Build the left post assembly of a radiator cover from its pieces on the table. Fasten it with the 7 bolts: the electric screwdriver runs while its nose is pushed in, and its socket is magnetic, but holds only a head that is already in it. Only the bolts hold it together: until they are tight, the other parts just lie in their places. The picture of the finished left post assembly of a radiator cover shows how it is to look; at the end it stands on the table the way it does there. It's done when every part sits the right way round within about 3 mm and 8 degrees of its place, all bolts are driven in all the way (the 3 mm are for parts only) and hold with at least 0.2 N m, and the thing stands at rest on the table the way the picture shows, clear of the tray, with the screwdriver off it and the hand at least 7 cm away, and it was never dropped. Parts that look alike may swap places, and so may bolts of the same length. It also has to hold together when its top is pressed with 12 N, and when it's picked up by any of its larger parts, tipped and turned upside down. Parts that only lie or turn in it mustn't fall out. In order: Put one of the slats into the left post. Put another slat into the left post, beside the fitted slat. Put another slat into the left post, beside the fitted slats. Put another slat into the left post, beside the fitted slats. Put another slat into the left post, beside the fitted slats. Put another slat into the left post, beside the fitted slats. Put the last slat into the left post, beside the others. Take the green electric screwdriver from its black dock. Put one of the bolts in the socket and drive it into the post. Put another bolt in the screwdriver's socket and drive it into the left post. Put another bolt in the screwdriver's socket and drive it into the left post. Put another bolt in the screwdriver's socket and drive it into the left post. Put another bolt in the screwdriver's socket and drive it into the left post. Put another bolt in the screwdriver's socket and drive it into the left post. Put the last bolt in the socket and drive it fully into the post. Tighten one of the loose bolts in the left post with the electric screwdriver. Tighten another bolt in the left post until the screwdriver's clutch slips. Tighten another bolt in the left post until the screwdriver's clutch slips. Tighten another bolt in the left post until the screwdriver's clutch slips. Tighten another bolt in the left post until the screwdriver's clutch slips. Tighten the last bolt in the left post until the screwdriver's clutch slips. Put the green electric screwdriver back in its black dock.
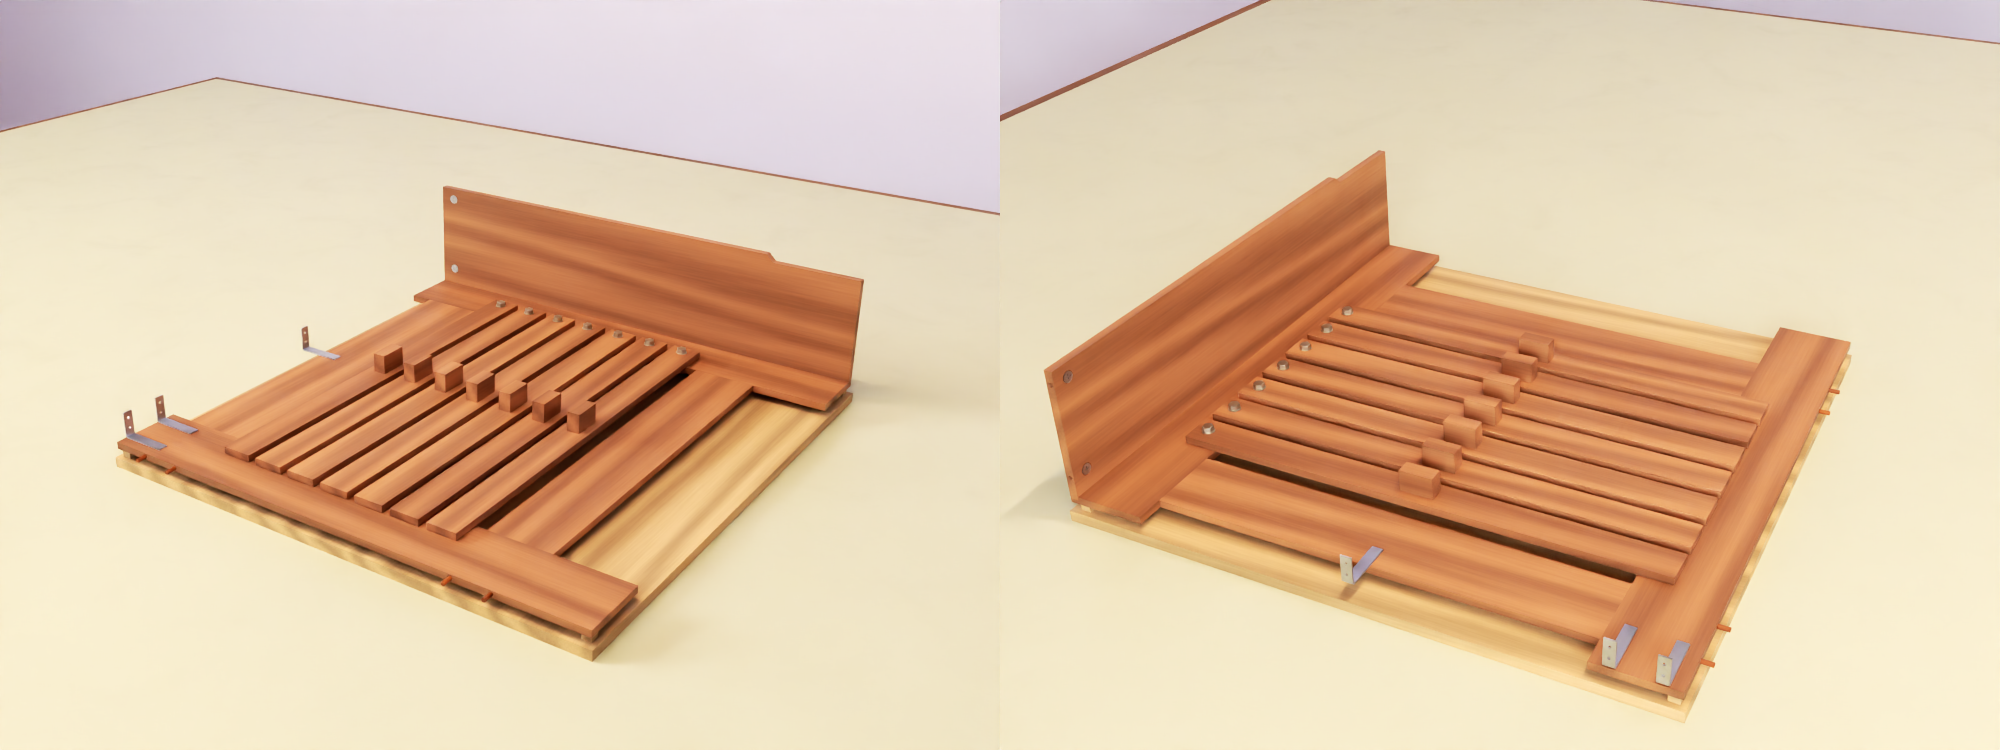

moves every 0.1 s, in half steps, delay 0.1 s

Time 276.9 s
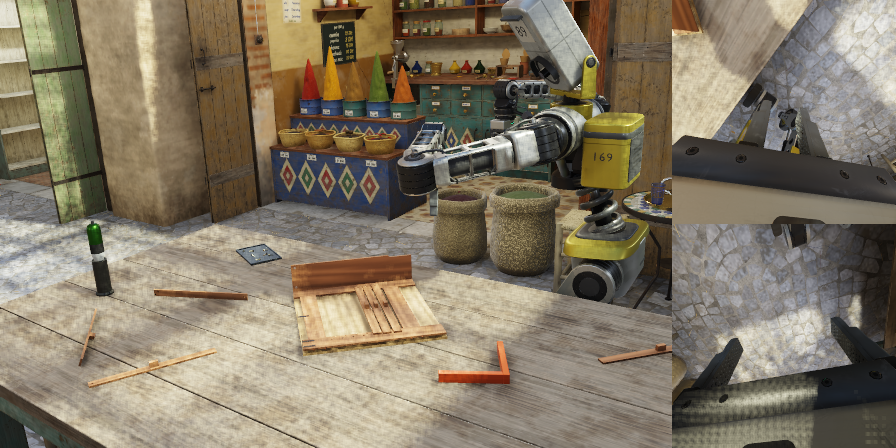C517 R628616758499600499434499425110e691569791 L560633683499600500519500598032e541588613

R461500488500488500500 L493500460500488500500 B503500496
R460500487500488500500 L493502458500488500500 B510500501
R471500491500492500500 L495502473500492500500 B519500501
R486502497500496500500 L496500489500496500500 B529500500
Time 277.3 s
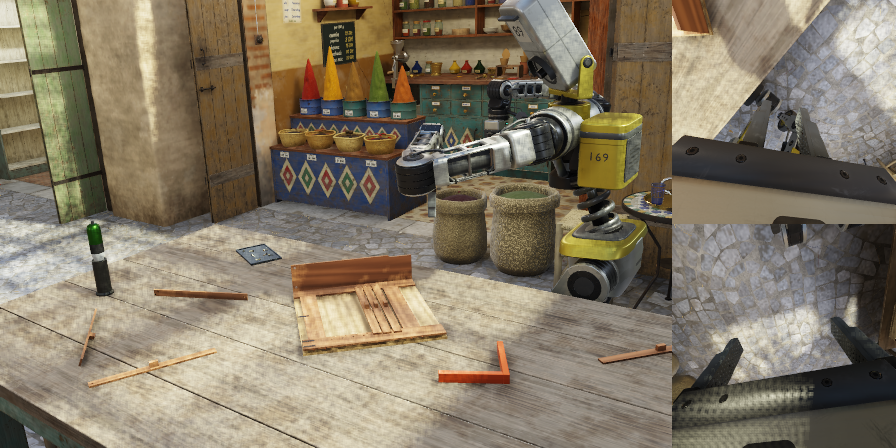C517 R620616757499600499439499421110e685568792 L557633678499600500513500599032e539587610

B537500499
B544500499
B551500499
B557500499
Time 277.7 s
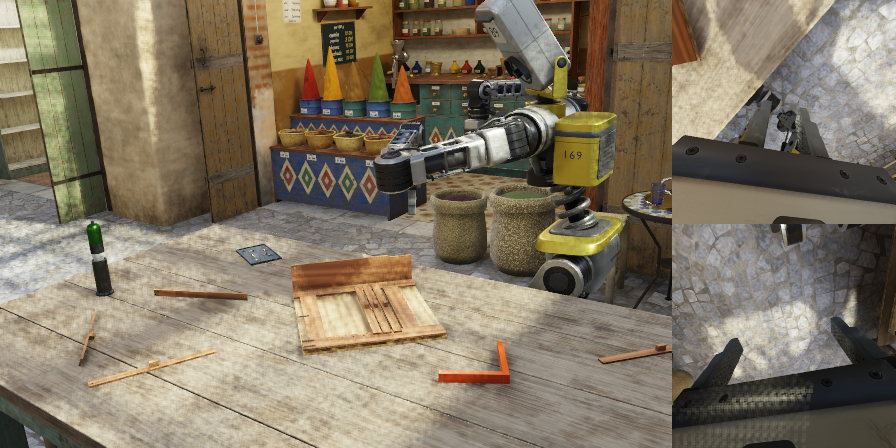C517 R606616768499600499440499420110e671568802 L543633688499600500512500599032e528587617

B561500499
B565500499
B567500499
B568500499
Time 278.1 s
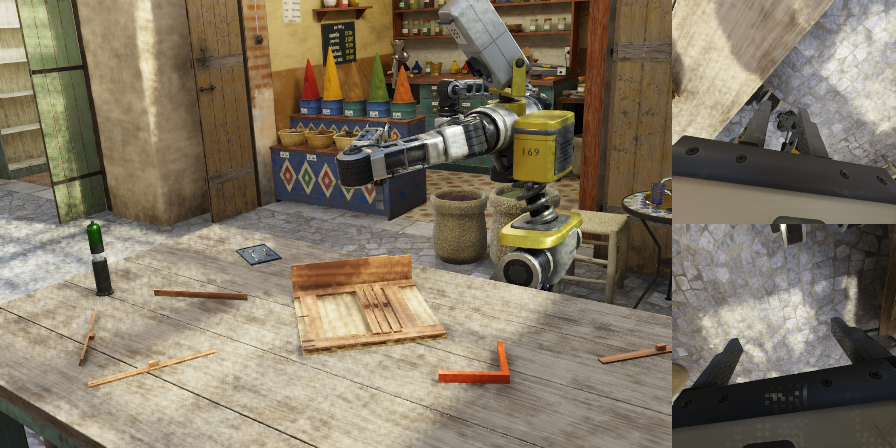C517 R584616785499600499439499421110e650568818 L521633705499600500512500599032e506587634

B568500499
B566500499
B563500499
B560500499
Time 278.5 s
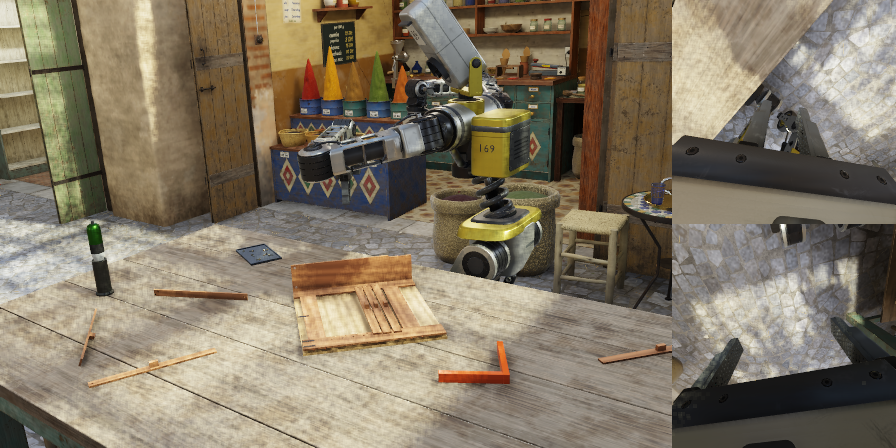C517 R560616803499600499439499421110e627568836 L497633724499600500513500599032e482587653

B555500499
R498500500 L500500498 B549500500
B542500500
B534500499
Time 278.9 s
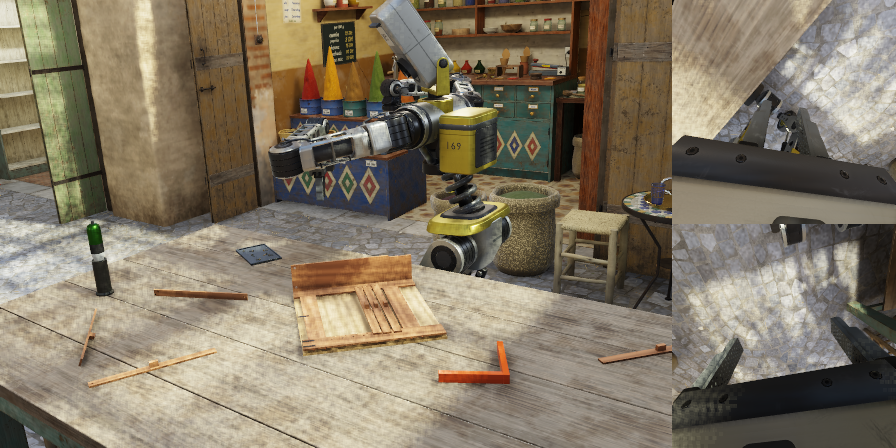C517 R542616818500600499439499421110e607568851 L479633739499600500513500599032e463587668

L502500500 B526500499
B517500500
L500500498 B508500500
R500498498500498500500 B502500502
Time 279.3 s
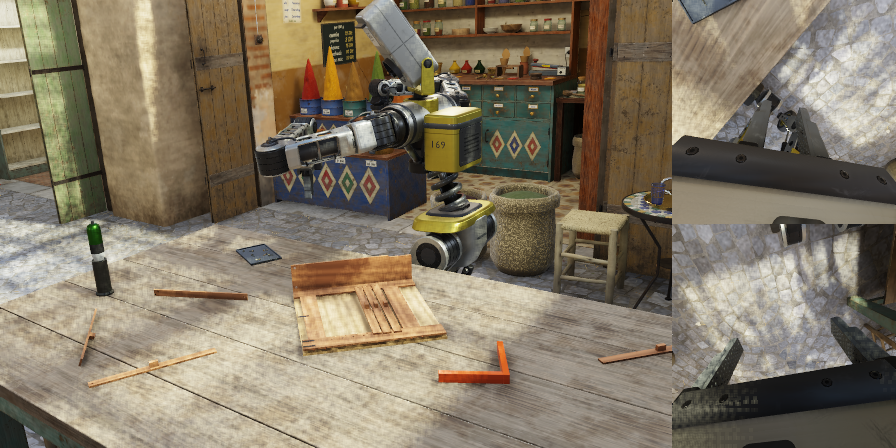C517 R534616824500600499439499421110e598568859 L471633745499600500513500599032e453587676

R498498498 L501498494500498500500 B500500507
R490500496500498500500 L500500490500496500500 B500500514
R485500493500496500500 L497500485500494500500 B500500521
R481500492500494500500 L498500481500494500500 B500500528
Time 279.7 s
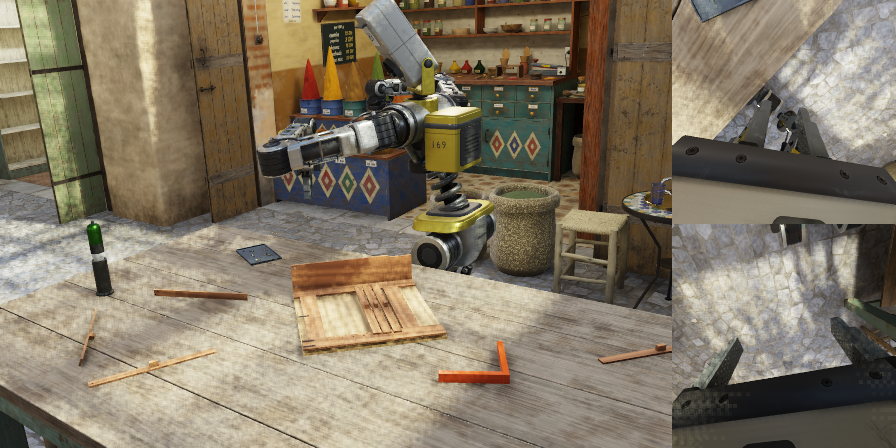C517 R530616822500600499443499418110e593568860 L470633741499600500508500600032e454587672

R481500492500494500500 L500500480500494500500 B500500534
R483500492500494500500 L501500480500494500500 B500500540
R484500491500494500500e480490497 L501500482500496500500 B501500546
R484500491500494500500 L501500482501496498500 B501500552
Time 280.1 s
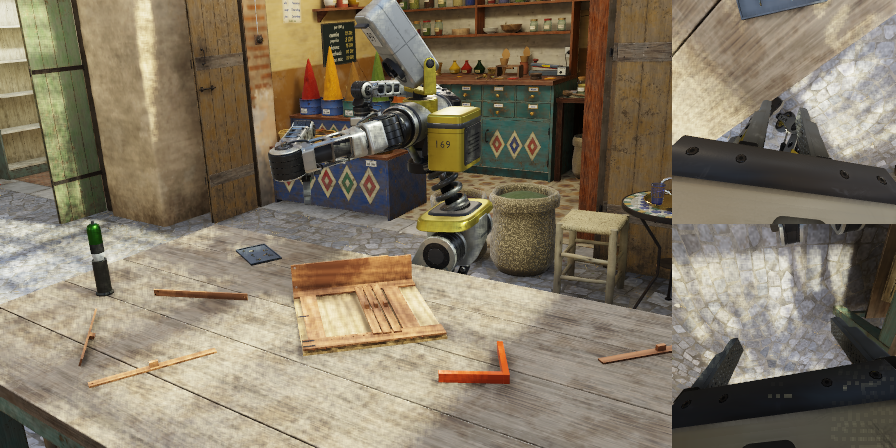C517 R517616815500600499456499410110e576567861 L471633725499600500492500600032e463586656

R486500491500496500500 L502502482501494498500 B500500557
R487500489500496500500 L502500484500494500500 B500500561
R490498489500496500500 L504500486 B500500565
R489500490500496500500 L504500488500496500500 B500500570
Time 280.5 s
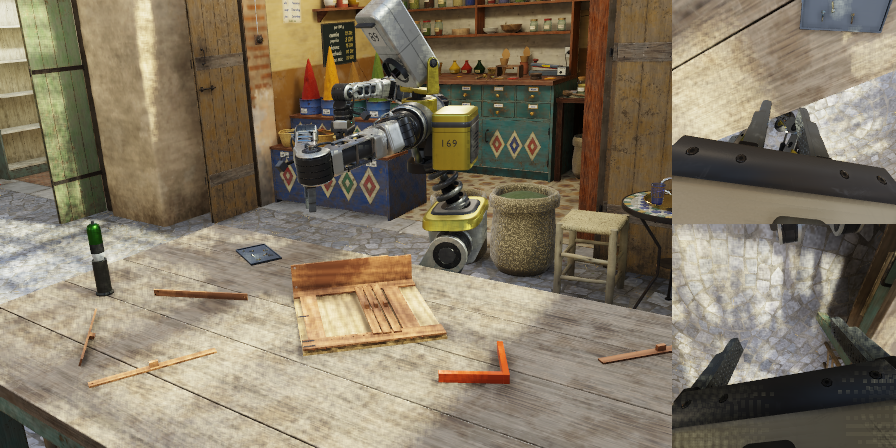C517 R500616802501600499477499403110e549566859 L475633705499600500471500596032e481585636

R492500491500496500500 L505500487500496500500 B500500573
R492500490500496500500 L506500487500496500500 B500500576
R493500492 L504500491 B500500579
R495500493500498503500 L504500493500498500500 B500500581
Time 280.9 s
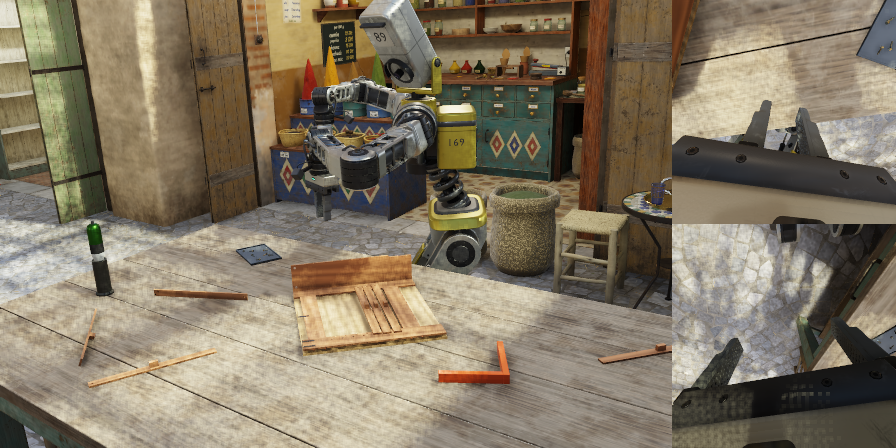C517 R484616783501600499502499400110e519566850 L485633682499600500448500585032e508584617

R497500494500496503500 L504500493500498500500 B500500582
R499500496500498500500 B500500582
R500500497 L503500497 B500500583
R500500497500500500500 B500500583
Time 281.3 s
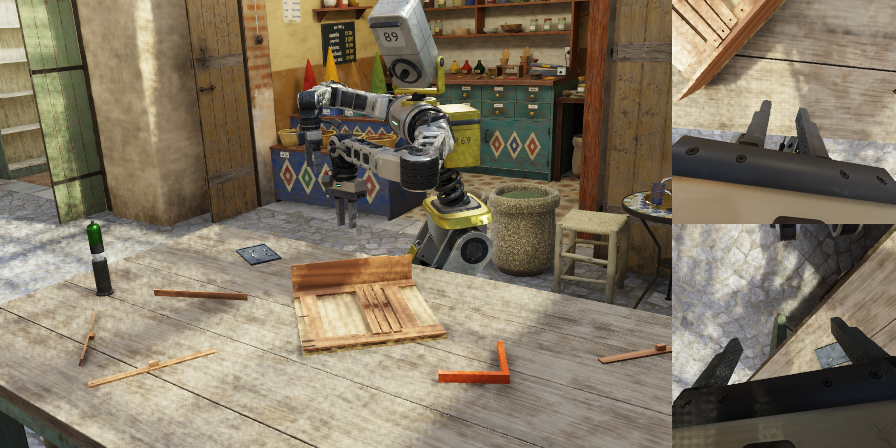C517 R474616759501600499529499404110e491566833 L502633662499600500427500568032e541584606

B500500582
R499500503 L498500501 B500500580
L496500502 B500500579
R500500504 L496500501 B500500576
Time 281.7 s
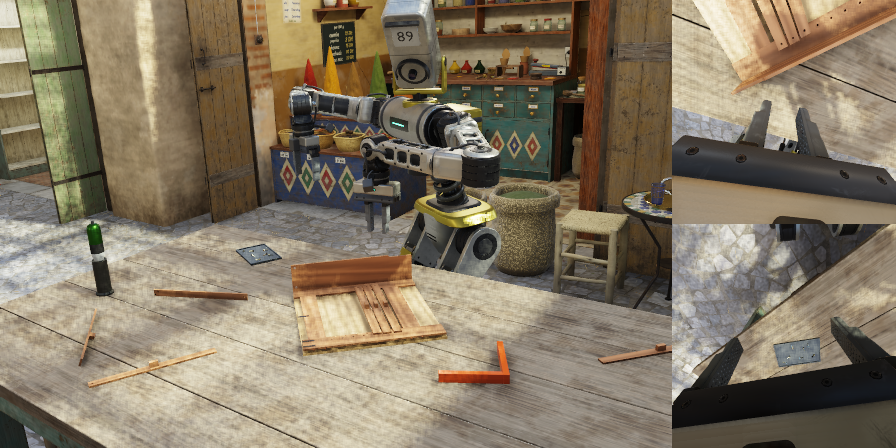C517 R471616735501600499552499415110e468566811 L522633648499600499412500548032e575584603

R502500506500502500500 L496500501 B500500573
R500500508 L493500504500502500500 B500500570
R498500511500504500500 L491500504500504500500 B500500566
R497500510 L490500503500504500500 B500500562
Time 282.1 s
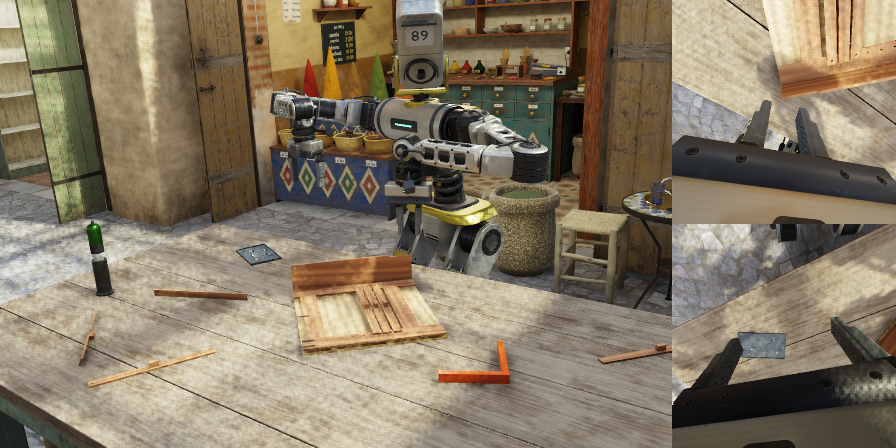C517 R473616715501600500569499427110e453566787 L541633640499600499404500528032e603584608

R499500512500504500500 L488500503500504500500 B500500557
R497500512500504500500 L486500503500504500500 B500500551
R496500514500504500500 L484498502500504500500 B500500546
R495500516500504500500 L484498503500504500500 B500500541
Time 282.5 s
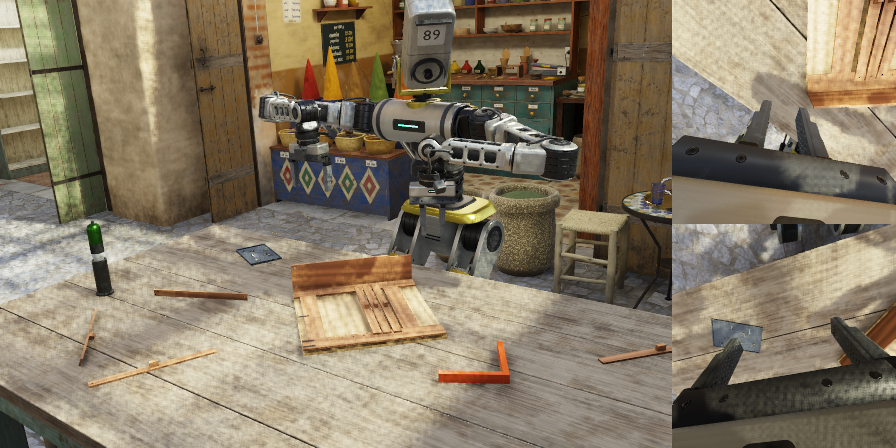C517 R476616702501600500578499438110e446566769 L554633637499600499401500515032e621585615

R495500516500506500500 L484500503500506500500 B500500534
R492500517500506500500 L482500502500506500500 B500500528
R492500519500506500500 L482500502500506500500 B500500521
R493500517500506500500 L482500501 B500500515
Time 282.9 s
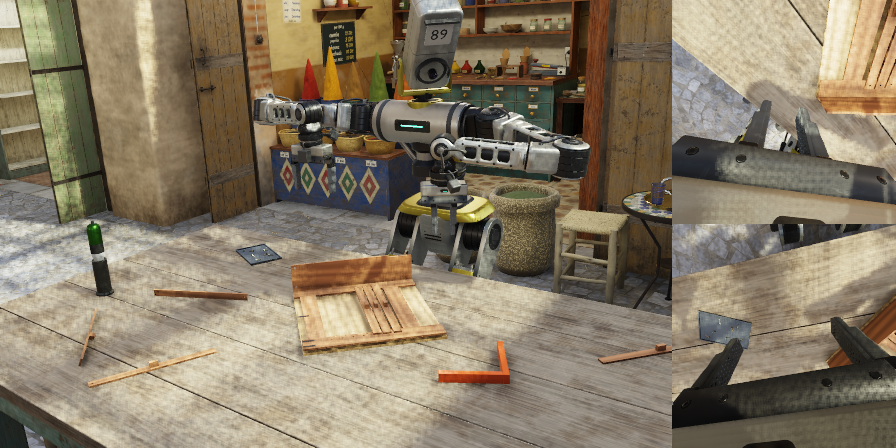C517 R478616697501600500582499442110e442567760 L560633637499600499400500509032e630586620

R493500517500506500500 L480500501500504500500 B500500508
R493500519500504500500 L479500502500506500500
R493500517500504500500 L483500503498506500500
R496500511500504500500 L487500502498504500500
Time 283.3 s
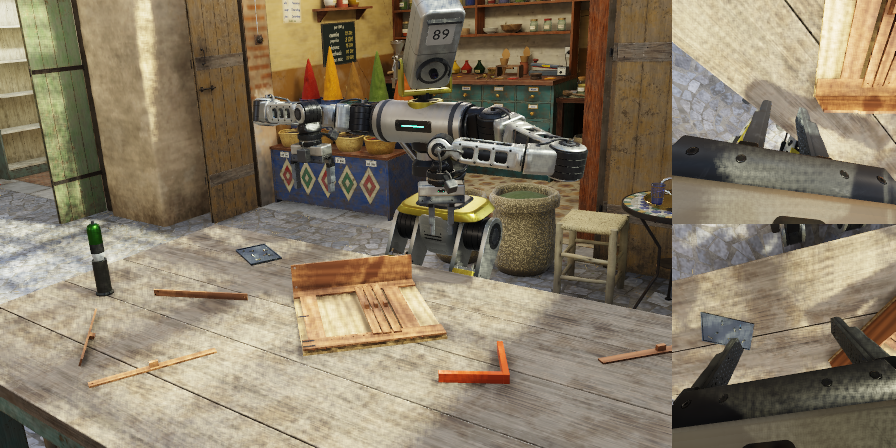C517 R478616699501600500581499441110e442567761 L558633637500600499401500511032e628587620

L494500501500502500500
R500500502 L498502500
R500500502
L500500500
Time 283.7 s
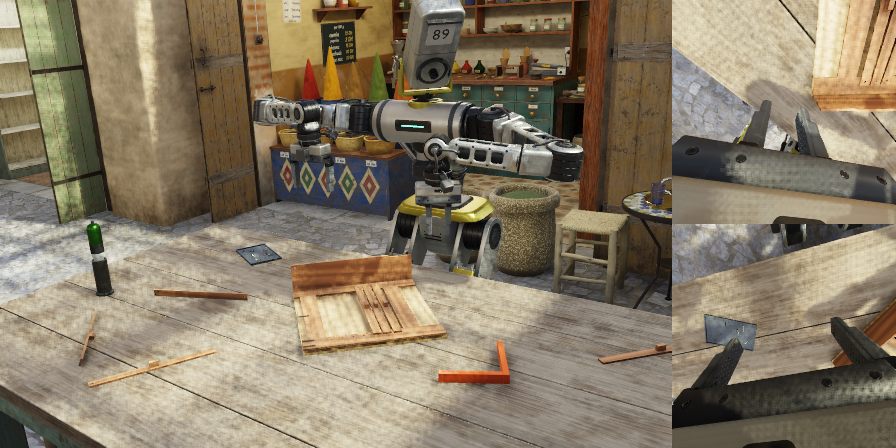C517 R477616700501600500580499439110e442568763 L556633637500600499401500512032e626587619

hold
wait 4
E496510
E486533
E475558
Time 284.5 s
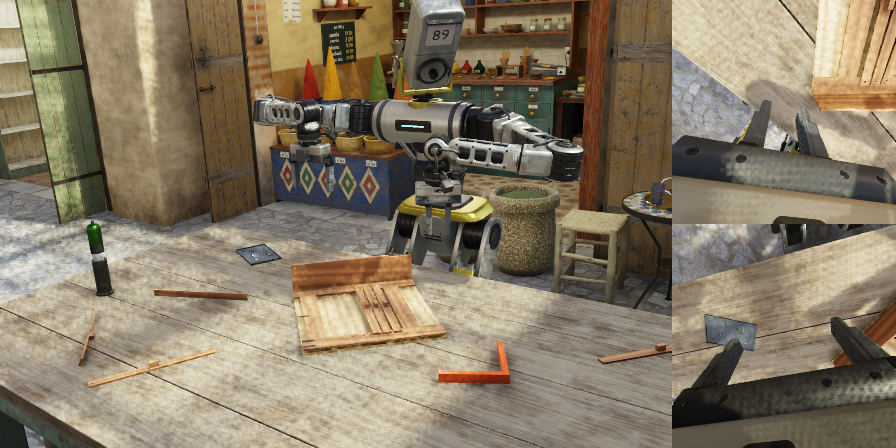C517 R477616700501600500580499440110e442568763 L556633637500600499401500512032e626587619

E469569
E474558
hold
hold
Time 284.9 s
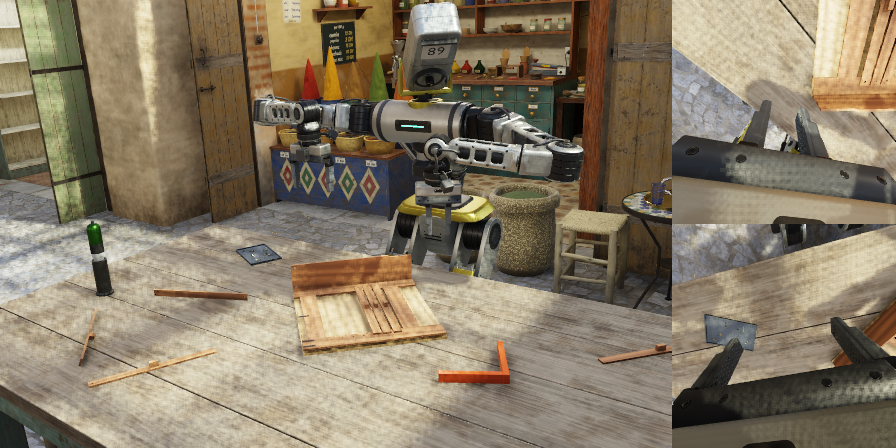C517 R477616700501600500580499440110e442568763 L556633637500600499401500512032e626587619

hold
hold
hold
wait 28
L500500492500494500500
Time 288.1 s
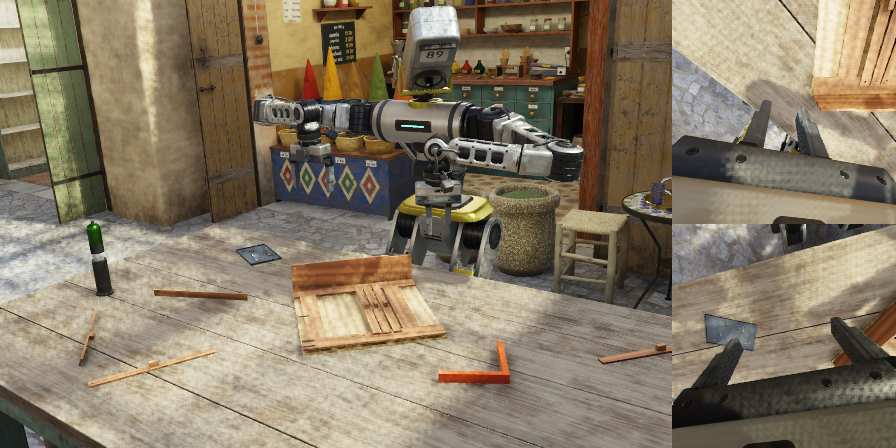C517 R477616700501600500580499440110e442568763 L556633637500600499401500512032e626587619

L505502474502482500500
L508506452504470500500
L506508434504458500500
L507510420506450500500
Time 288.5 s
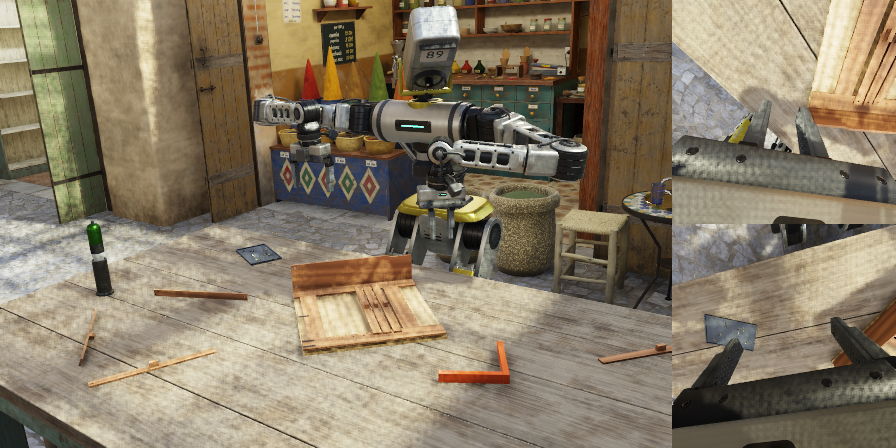C517 R477616700501600500580499440110e442568763 L557634630500600501400500495032e628587620

L509510408506444502500
L514510402506440502500
L516512403506438502500
L514512402504438504500
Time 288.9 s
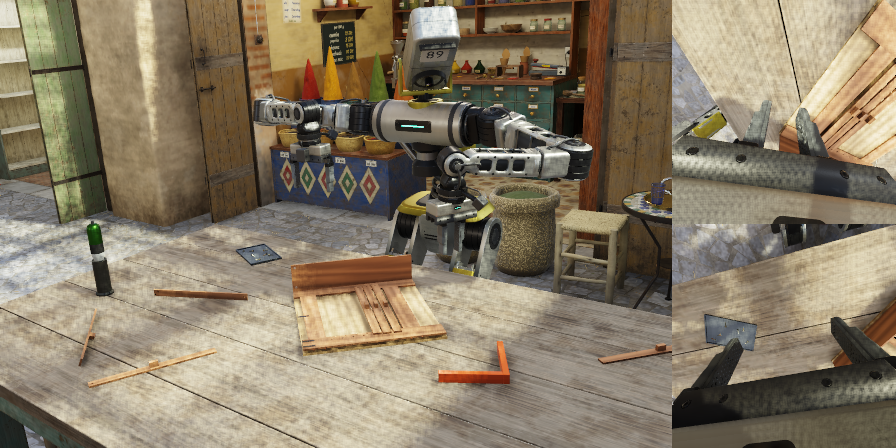C517 R477616700501600500580499440110e442568763 L560636609497600506412500453032e632587622

L510512400504440504500
L512512398504438504500
L518512395502436506500
L526512397502434506500
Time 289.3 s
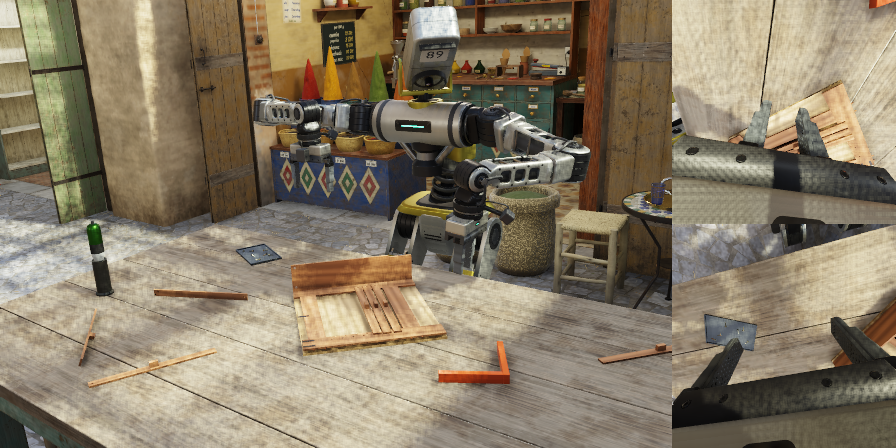C517 R477616700501600500580499440110e442568763 L563639587491599507443500418032e630588621

L530512405502430506500e490496496
L537514413500430508500
L549512420498430508500
L561512428500428508505
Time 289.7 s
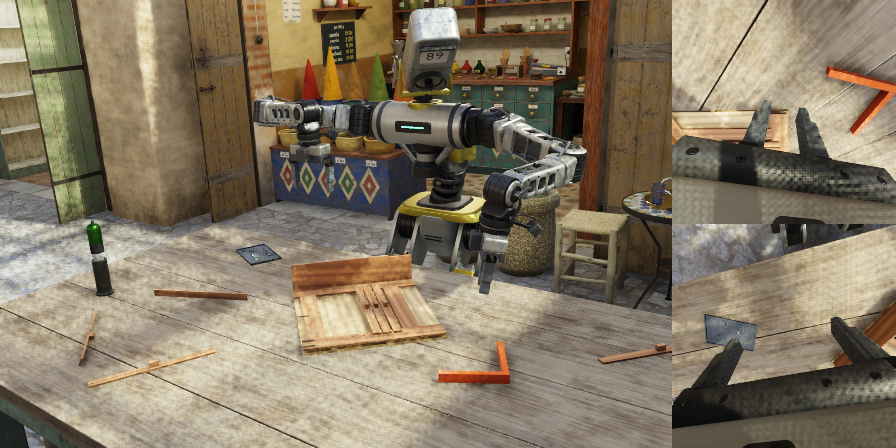C517 R477616700501600500580499440110e442568763 L571642567483599501493500400032e628588620

L572512437498428508500
L582510445496430508503
L590510455496434506500
L595512466496436506500
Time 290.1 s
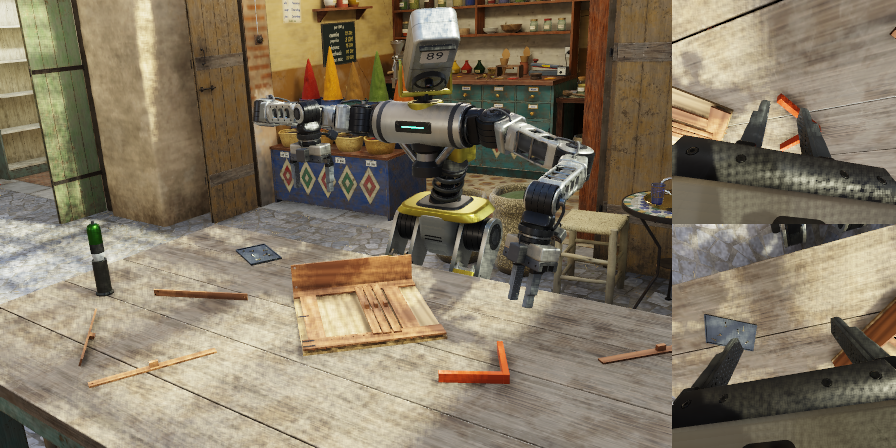C517 R477616700501600500580499440110e442568763 L588645554479597489545500411035e633589622

L599512474496438506500
L603512480494440504500
L605514480494440504500e541484524
L605514480494440504503
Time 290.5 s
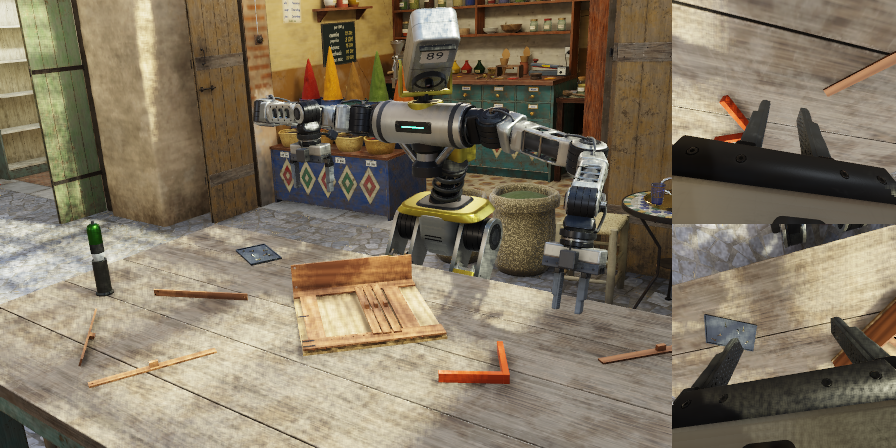C517 R477616700501600500580499440110e442568763 L610647548484596477581499442035e643588627

L605510482494440502500
L603508484494442502500
L601510486494442502500
L595512485494442500500
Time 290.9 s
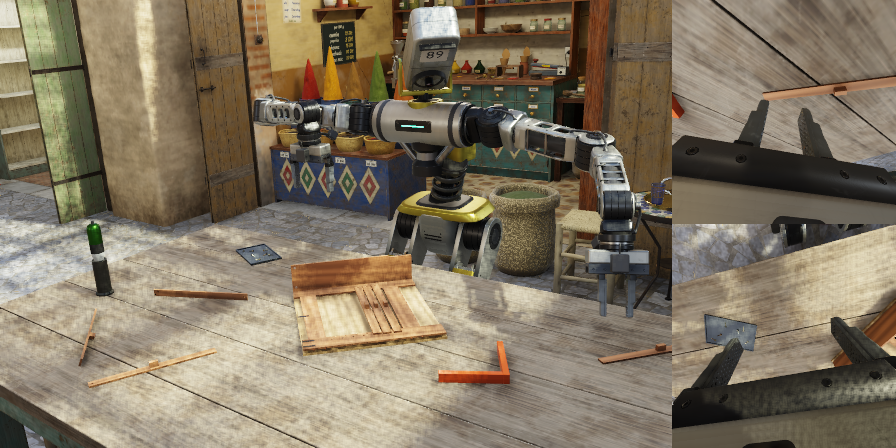C517 R477616700501600500580499440110e442568763 L633650544495594467599500484038e649585631

L587510485494444498500
L568514489494456500505
L542520494498478500500
L520518497
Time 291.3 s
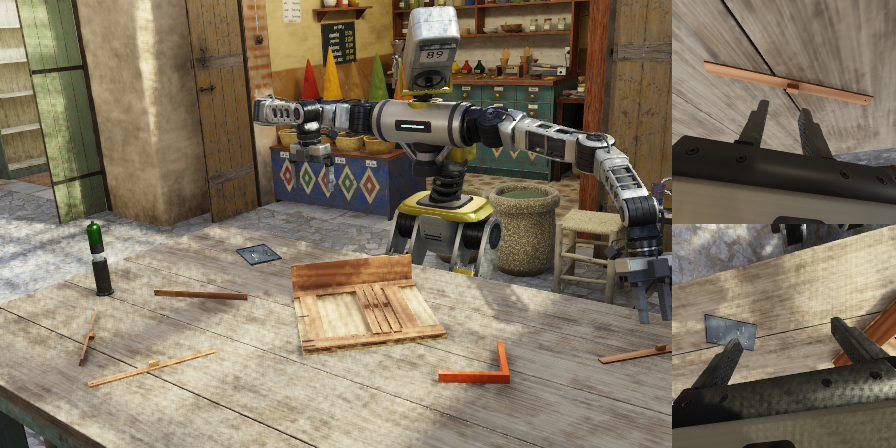C517 R477616700501600500580499440110e442568763 L650653541508593464598500520043e649586632

L506510498500500498497
hold
hold
hold
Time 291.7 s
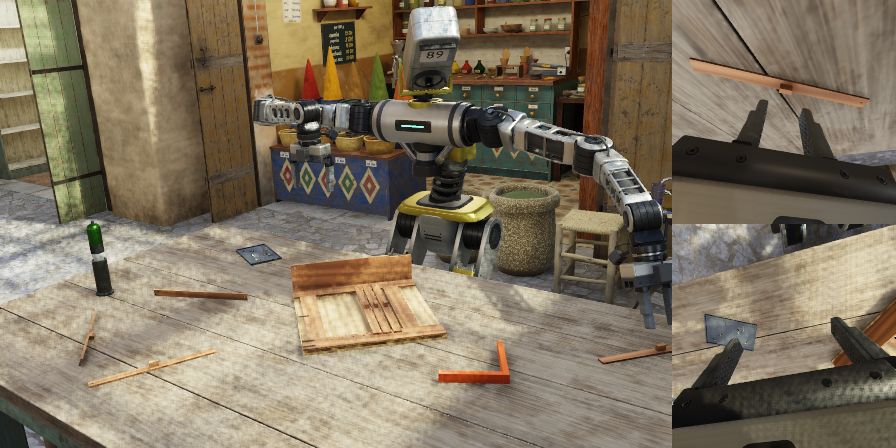C517 R477616700501600500580499440110e442568763 L651655541509593464598499521040e648588631

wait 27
L500508498
L498526496500500502500
L498538496498500502503
L500538496
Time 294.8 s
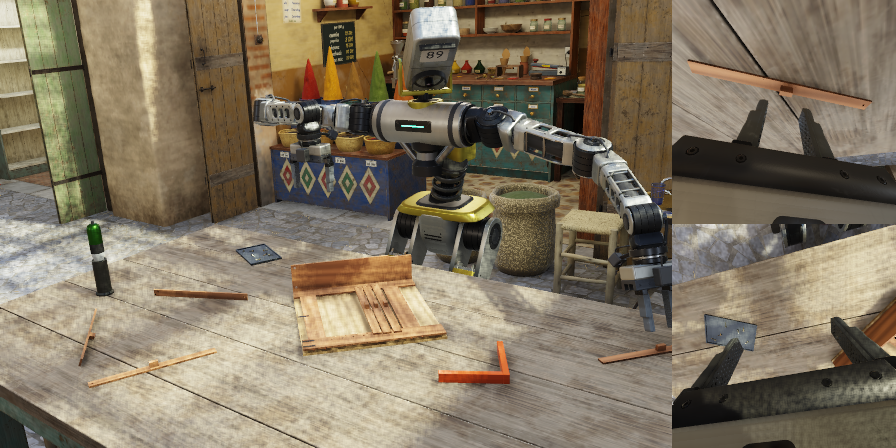C517 R477616700501600500580499440110e442568763 L651659540508593464598500521041e646590630

L502534498500500500491
L500528500
L502520500
hold
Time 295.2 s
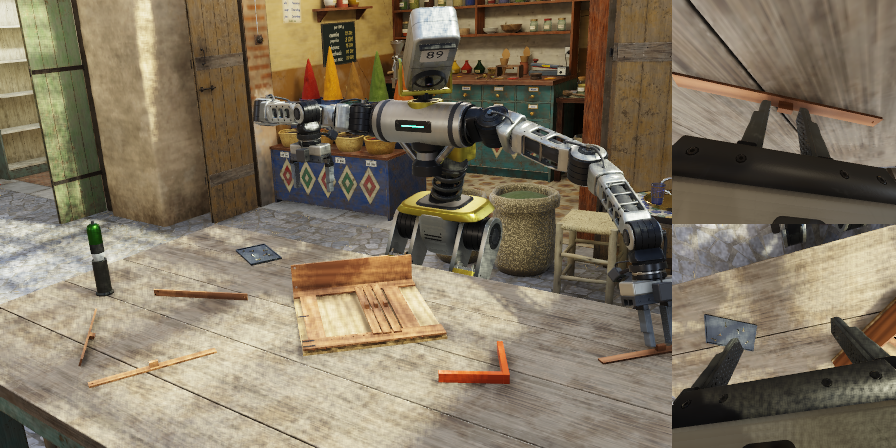C517 R477616700501600500580499440110e442568763 L651665540508593464598500521034e644593629

L500502500
L498500500500500500476
L500500500
hold
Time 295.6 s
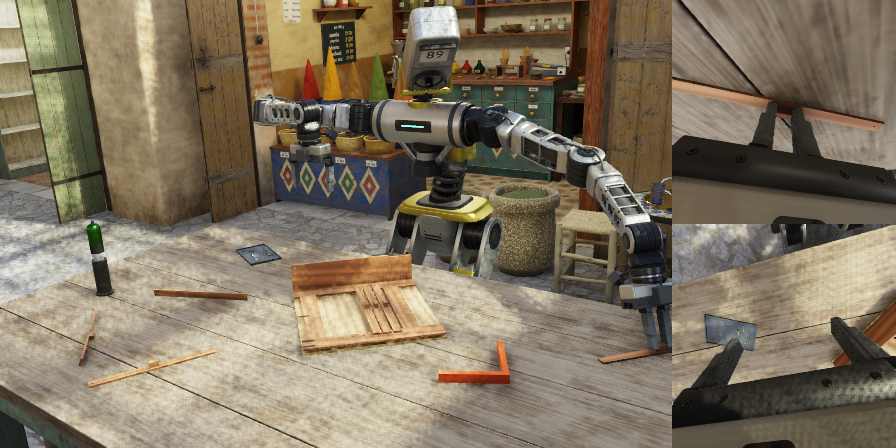C517 R477616700501600500580499440110e442568763 L652666540508593464598500521017e643593629

hold
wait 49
L500484500
L502460498
L490442502500504500500
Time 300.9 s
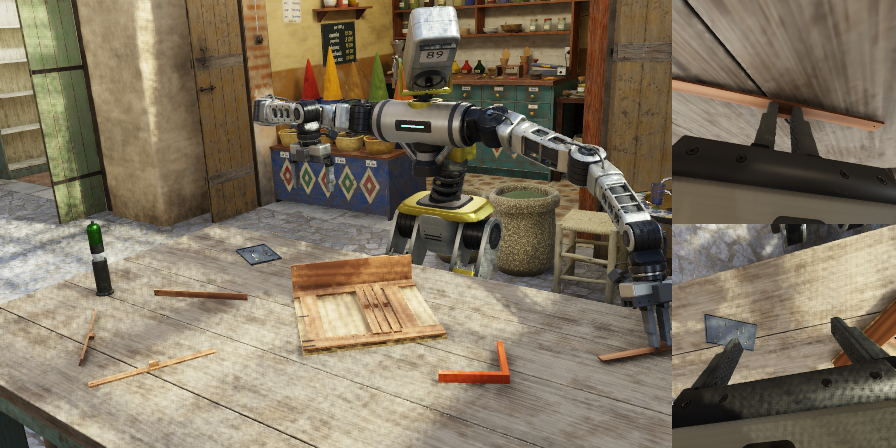C517 R477616700501600500580499440110e442568763 L652662540508593464598500521017e645591629

L466436507500512500500
L440446508500530500500
L418464509500552500500
L400476510500566500500
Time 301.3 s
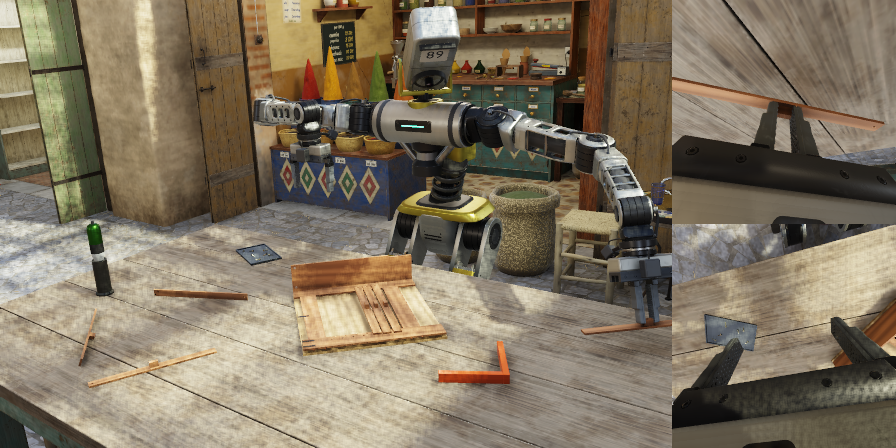C517 R477616700501600500580499440110e442568763 L642651541502593463600500504017e649587632

L391482512500568502500
L391486514502566502500e486498489
L397488516502566500500
L397488516500568500500
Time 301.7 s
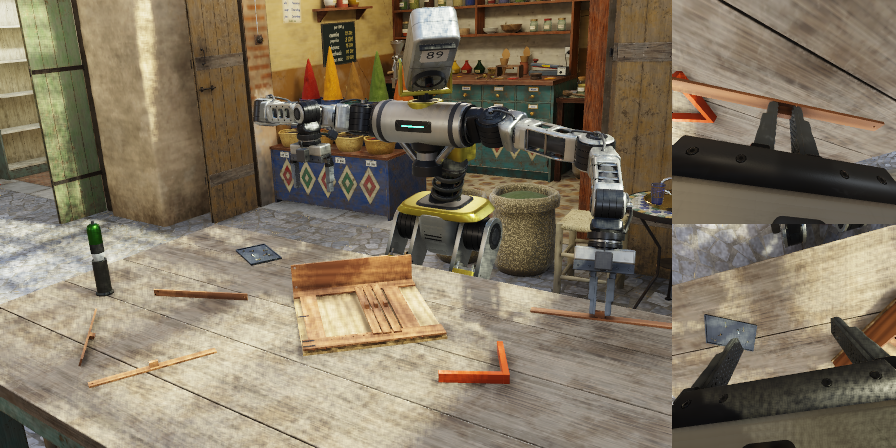C517 R477616700501600500580499440110e442568763 L616647545481593468586500449017e648586630

L395488518500568500500
L397486524500568500500
L401484536500570500500
L406484547500572502500
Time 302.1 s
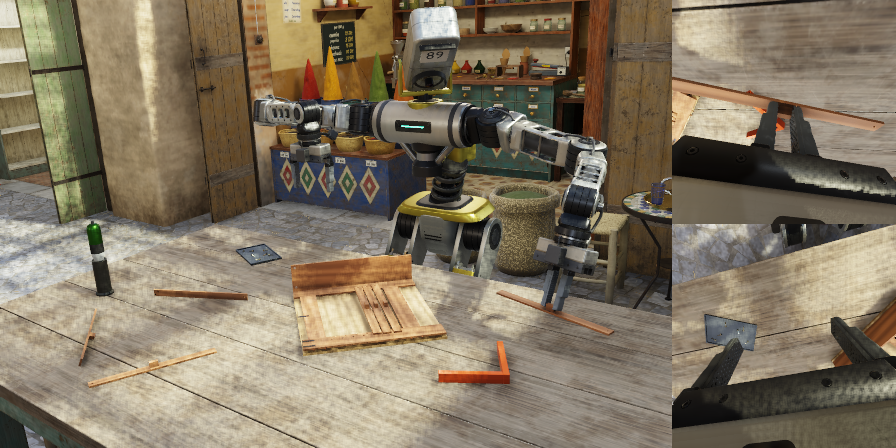C517 R477616700501600500580499440110e442568763 L596645549469593480554500416017e642588627

L412486553500574500500
L422488561500564500500
L429488569500548500500
L439488582500536500500e510492504
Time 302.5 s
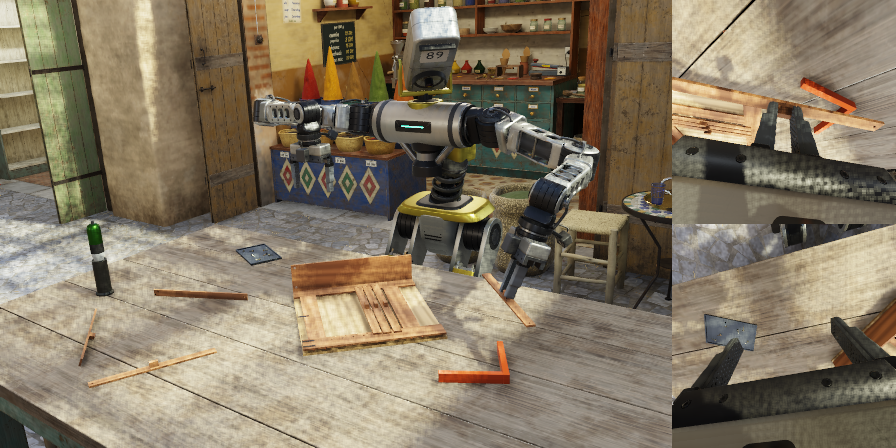C517 R477616700501600500580499440110e442568763 L576641564463593499502500400017e636589624

L447490592502530500500
L458492599502528500500
L470490601502528500500
L476488603502526500500
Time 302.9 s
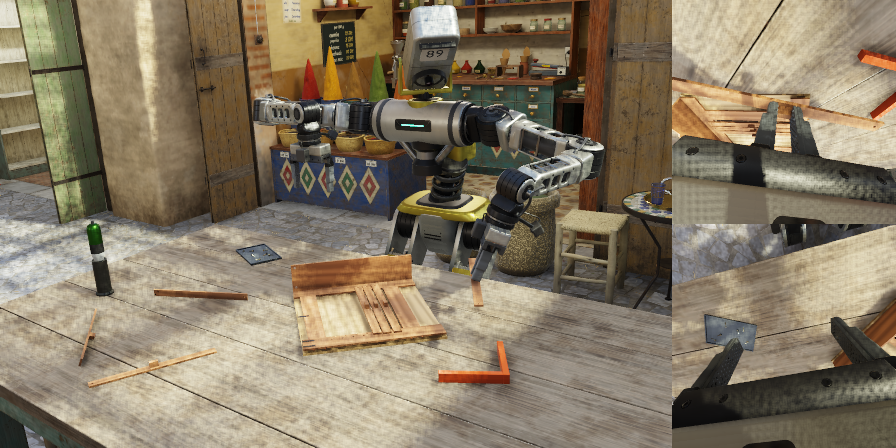C517 R477616700501600500580499440110e442567763 L567639582464593506482500402017e640588626

L476490603502524502500
L476490601502524502500
L480490601502524500500
L482488601500524500500
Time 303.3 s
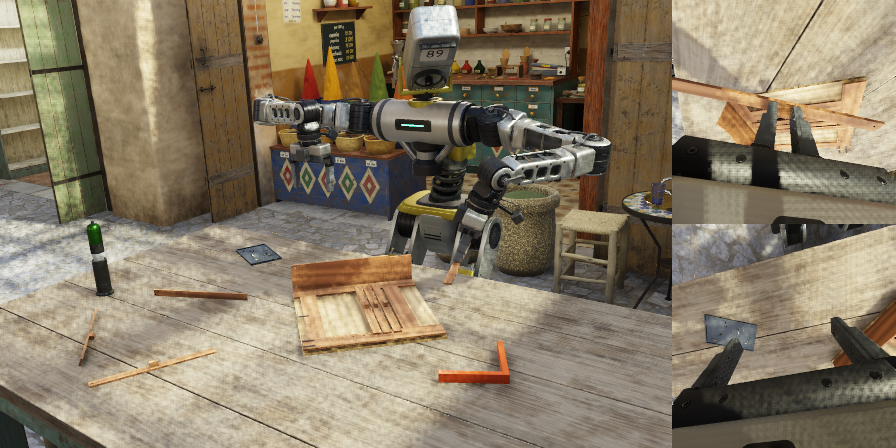C517 R477616700501600500580499440110e442567763 L561637605465593513464500407017e645586629

L480486601500524500500
L480488599502524500500
L481492593502524500500
L483494581502520500500e486502489
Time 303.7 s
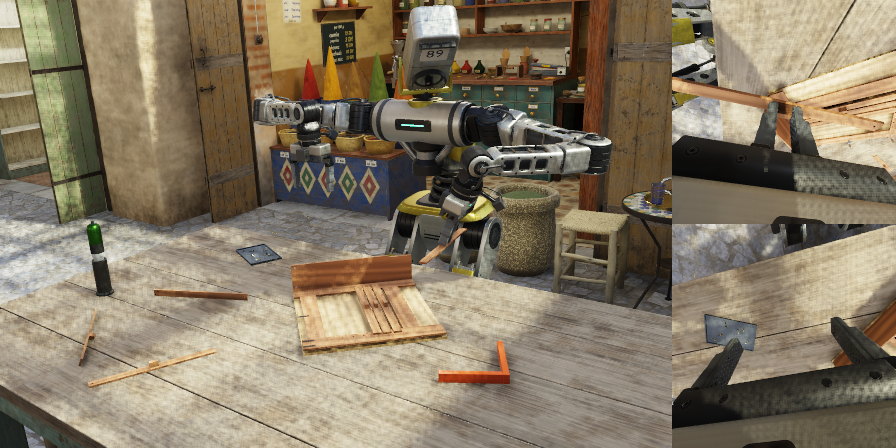C517 R477616700501600500580499440110e442567763 L557634627469593519447499415017e646586629

L484496565502516500500
L488496542500510500500
L495498518
hold
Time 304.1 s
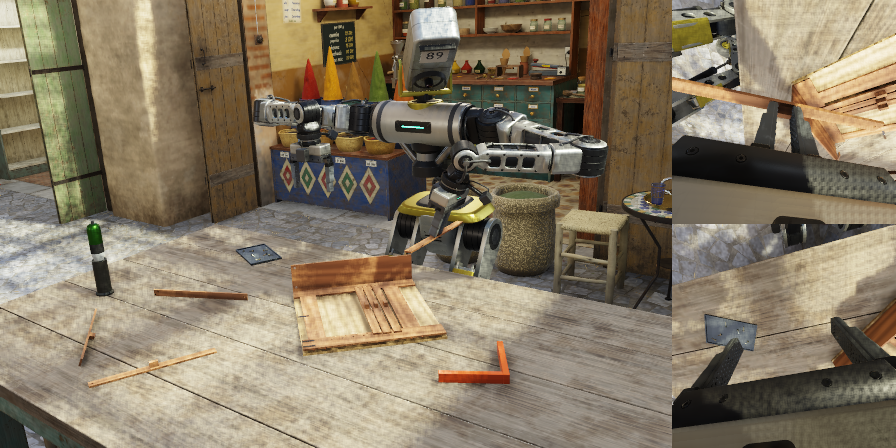C517 R477616700501600500580499440110e442568763 L554633639471593522439500421017e642587627

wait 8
B500500499
R498500502 L498500500 B500500495
R498500508500502500500 L492500500500502500500 B500500489
R496500514500504500500 L486500502500504500500 B500500482
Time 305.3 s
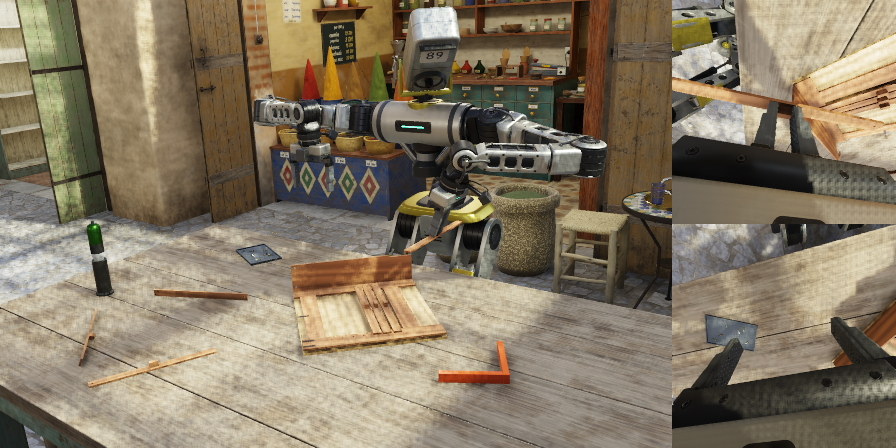C517 R477616701501600500579499439110e442568764 L554633639471593522438500421017e642587627

R494500518500506500500 L482500504500506500500 B500500475
R494500520500506500500 L480500504500506500500 B500500468
R494500520500506500500 L480500504500506500500 B500500462
R495500518500506500500 L482500505500506500500 B500500456
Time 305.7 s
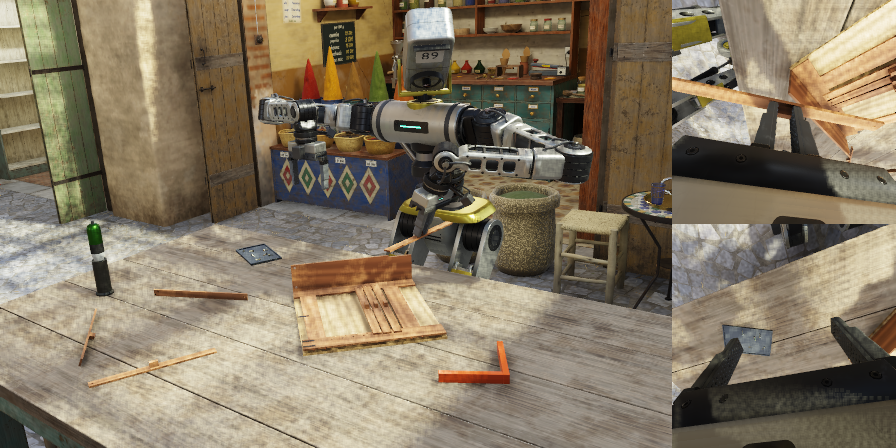C517 R474616711501600500572499431110e445569778 L543633641474593526430500429017e629589619

R497500518500506500500 L482498505500506500500 B500500450
R498500516500506500500 L483498508500506500500 B500500445
R498500516 L485500508500504500500 B500500441
R499500516500504500500 L487500507500504500500 B500500436
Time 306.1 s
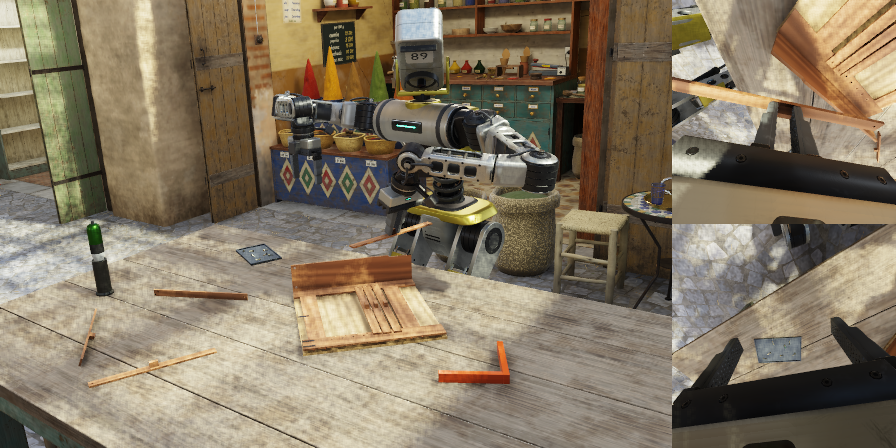C517 R471616730501600499557499418110e455570800 L526633648479593531417500444017e606591611

R499500515500504500500 L487500507500504500500 B500500432
R500500513500504500500 L490500507500504500500 B500500428
R502500512500504500500 L490500508 B500500425
R503500512500504500500 L492500506500502500500 B500500422
